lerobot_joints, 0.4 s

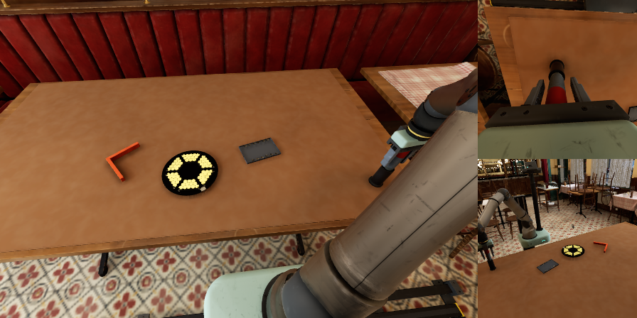R joints 59 28 12 97 -7 56 -50, 381 -403 122, 0 0 -100, -11 99 0, 52. Torso joints 405. Base. Camera 9 141 652, 63 -7 -77, -12 -99 0
{"j1.pos": 58.8, "j2.pos": 27.9, "j3.pos": 12.0, "j4.pos": 96.6, "j5.pos": -6.9, "j6.pos": 56.4, "j7.pos": -50.3, "grip.pos": 47, "t1.pos": 405.2, "forward.pos": 0.0, "left.pos": 0.0, "turn_left.pos": 0.0}

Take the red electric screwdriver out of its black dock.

{"j1.pos": 59.0, "j2.pos": 28.2, "j3.pos": 12.1, "j4.pos": 96.5, "j5.pos": -6.6, "j6.pos": 56.3, "j7.pos": -50.7, "grip.pos": 11, "t1.pos": 405.1, "forward.pos": 0.0, "left.pos": 0.0, "turn_left.pos": 0.0}
